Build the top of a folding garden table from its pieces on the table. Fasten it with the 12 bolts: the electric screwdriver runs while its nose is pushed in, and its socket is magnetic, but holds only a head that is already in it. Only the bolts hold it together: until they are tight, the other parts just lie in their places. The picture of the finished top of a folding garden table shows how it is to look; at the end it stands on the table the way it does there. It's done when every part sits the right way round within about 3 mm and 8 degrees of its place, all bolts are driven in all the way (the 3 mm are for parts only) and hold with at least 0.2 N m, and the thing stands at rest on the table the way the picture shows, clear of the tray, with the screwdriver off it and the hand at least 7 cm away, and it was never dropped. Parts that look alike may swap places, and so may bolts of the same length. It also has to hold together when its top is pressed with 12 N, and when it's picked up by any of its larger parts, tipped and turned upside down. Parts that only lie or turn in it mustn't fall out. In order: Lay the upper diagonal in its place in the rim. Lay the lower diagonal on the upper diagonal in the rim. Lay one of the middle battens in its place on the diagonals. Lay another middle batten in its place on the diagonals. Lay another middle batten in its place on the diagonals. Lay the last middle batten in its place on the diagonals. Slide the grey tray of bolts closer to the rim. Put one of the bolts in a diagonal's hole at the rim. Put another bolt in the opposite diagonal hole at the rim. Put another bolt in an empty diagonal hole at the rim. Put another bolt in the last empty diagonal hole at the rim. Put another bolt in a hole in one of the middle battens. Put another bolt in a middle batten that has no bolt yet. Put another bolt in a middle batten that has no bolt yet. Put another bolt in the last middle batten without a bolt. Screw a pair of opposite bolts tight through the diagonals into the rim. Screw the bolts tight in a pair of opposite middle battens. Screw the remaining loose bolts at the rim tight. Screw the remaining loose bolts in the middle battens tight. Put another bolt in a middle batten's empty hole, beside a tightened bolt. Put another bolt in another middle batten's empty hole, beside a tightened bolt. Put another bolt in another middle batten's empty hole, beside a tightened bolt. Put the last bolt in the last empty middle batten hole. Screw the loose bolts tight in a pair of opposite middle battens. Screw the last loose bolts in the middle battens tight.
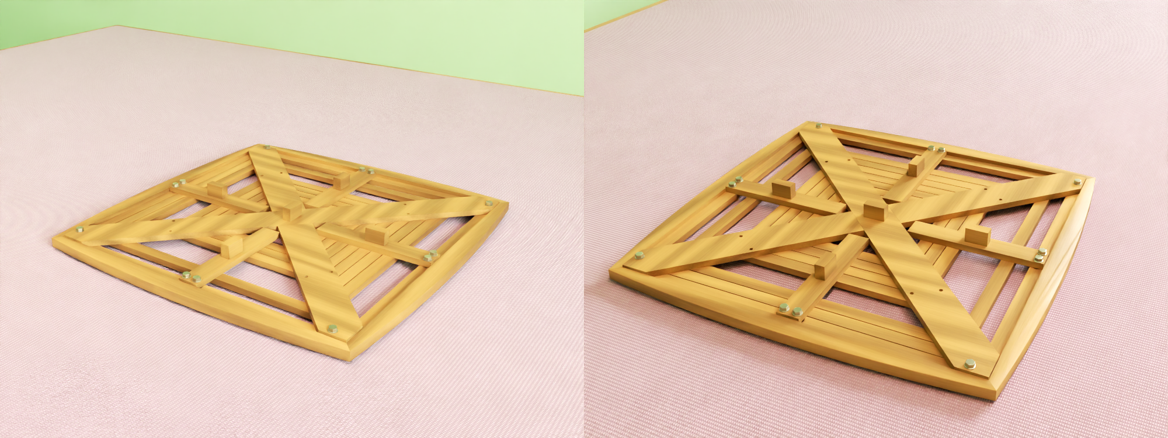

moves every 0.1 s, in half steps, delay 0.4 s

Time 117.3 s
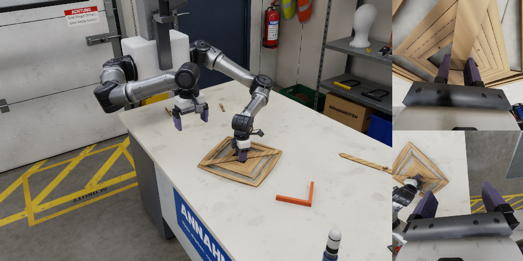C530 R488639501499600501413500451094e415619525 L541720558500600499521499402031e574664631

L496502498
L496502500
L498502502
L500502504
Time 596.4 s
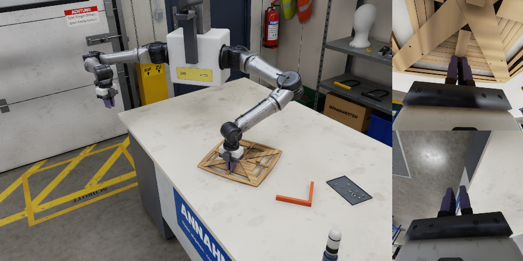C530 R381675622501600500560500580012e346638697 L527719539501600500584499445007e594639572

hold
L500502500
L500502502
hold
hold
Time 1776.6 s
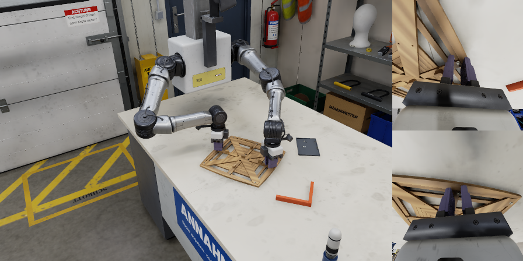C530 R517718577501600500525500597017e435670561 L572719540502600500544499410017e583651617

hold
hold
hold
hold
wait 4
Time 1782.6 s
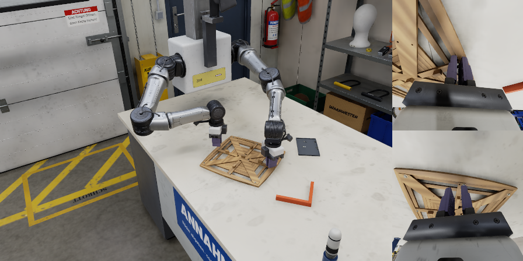C530 R514708573501600500524500597017e433666560 L572719540501600500539499408005e582651617

R445480425500486500500 L498524502
R445482427500486500500 L498530502
R447482429500486500500 L498536504
R445482427500486500500 L498540504500524498500
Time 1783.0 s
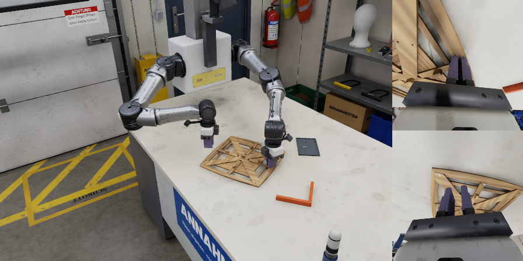C530 R503702559501600500518500598017e422659562 L572719540501600500539499408005e583651617

R443482425500486502500 L498540504500566498500
R445482429500488502500 L498540504500596500500e488524500
R451480435500488500500e484480504 L498540504500606500500
R459484447500490500500 L498540504500608500500
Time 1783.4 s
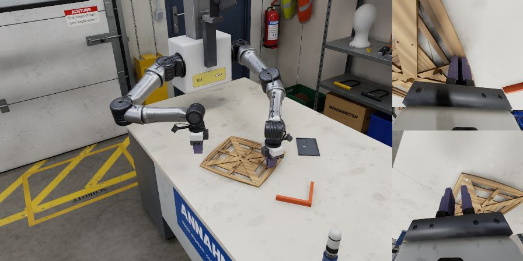C530 R491697542501600500507499600017e412654565 L572719540501600500537499407005e583651617

R469488462500494500500 L496540506500608500500
R482494480498496500500 L496540506500606500500
R492498494 L496540506500606500500e488520500
R496500502 L496540508500606500500
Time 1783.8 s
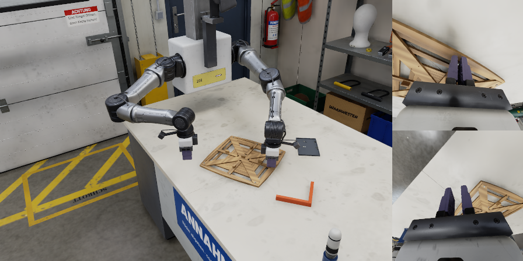C530 R480694527501600501498499600017e408651566 L573719540500600499469499405005e582651617

L496540510500608498500
L496540512500608500500
L498540512502608500500
L498540514502606498500e492520502
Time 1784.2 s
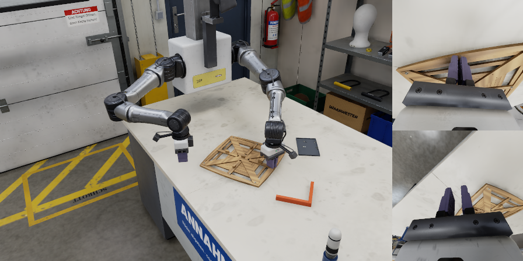C530 R477693523501600500495500600017e407650567 L573719538499600499410499456005e582652617

L500540514500606500500
L502540514500584500500
L504540514500542498500
L506534512
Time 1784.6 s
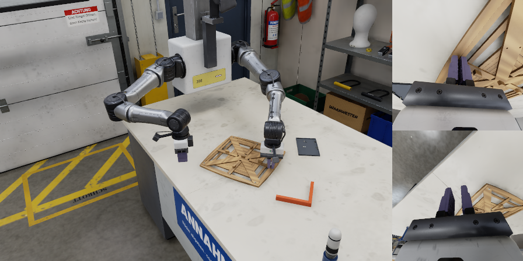C530 R477692523501600500495500600017e407650567 L571719537499600499406499534005e582653617

L506524510502502500500
L508514508
L508504508
L508498506502500498514
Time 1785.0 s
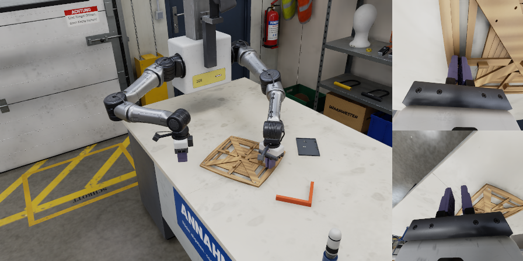C530 R477692523501600500495500600017e407649567 L570719537499600499432500573005e583653617

L506498504502500498512
L502498500500500500500
hold
hold
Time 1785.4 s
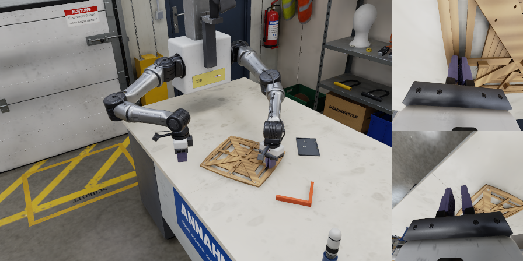C530 R477692523501600500495500600017e407650567 L571719538498600500432499573005e583653617

hold
hold
hold
hold
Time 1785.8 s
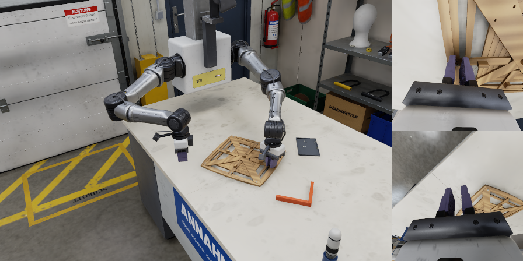C530 R477692523501600500495500600017e407649567 L572719538499600500432499573017e583653618

L498498500
L498496500
hold
hold
hold
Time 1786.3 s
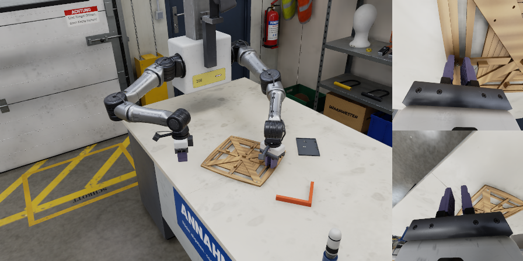C530 R477692523501600500495500600017e407649567 L572719538499600500432499573017e583653617

L500502500
hold
hold
hold
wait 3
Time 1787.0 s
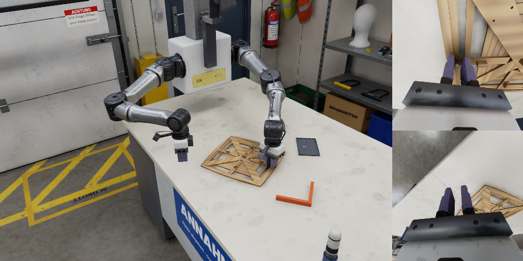C530 R477693523501600500495500600017e407649567 L571718538499600500432499573017e583652617

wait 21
L500494500
L500488500
L504476502e512476502
L510468506
L524460518
L540458529
L559462539500504498500
L569472547502508496500
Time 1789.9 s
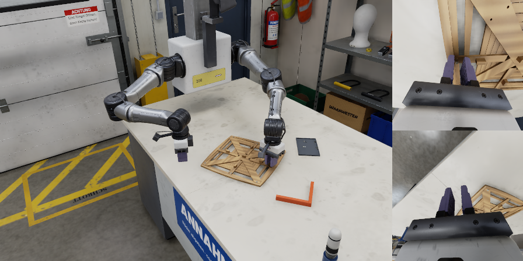C530 R477692523501600500495500600017e407649567 L572715538499600500432499573017e586648618

L575484553504510494500e573472543
L575494555504514494500
L579500559506516492500
L581500559506516490500e557482547
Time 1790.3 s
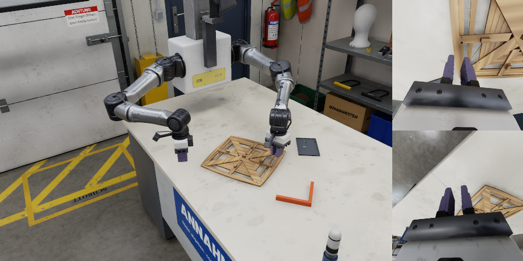C530 R477693523501600500495500600017e407649567 L580707544500600500433500574017e598642623

L579502557506516490500
L579504555506516492500
L577504555506516492500e545488549
L579502557506518492500
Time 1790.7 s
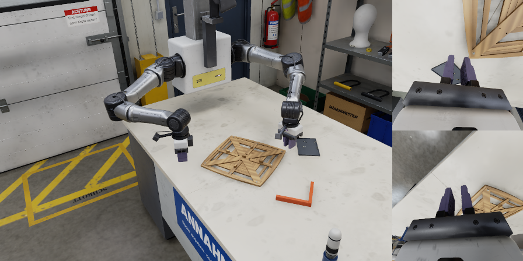C530 R477693523501600500495500600017e407649567 L599705557506600503442501581017e616637635

L579500557506516492500
L579502557506516492500e537488549
L577502555508516492500
L571502549508514492500
